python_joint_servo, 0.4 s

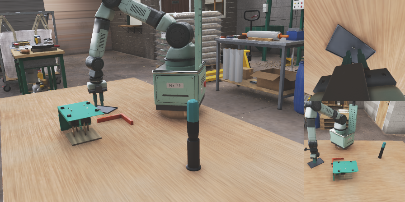R joints 1 55 12 111 -51 18 -73, 439 27 36, 4 -7 -100, 79 62 -1, 22. Camera -294 1335 479, 30 -91 -29, -95 -30 -5
arm.servo_j([0.011, 0.963, 0.216, 1.944, -0.891, 0.319, -1.266])
arm.gripper.move(0.022)

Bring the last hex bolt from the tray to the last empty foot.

arm.servo_j([-0.042, 0.941, 0.163, 1.982, -1.049, 0.254, -1.370])
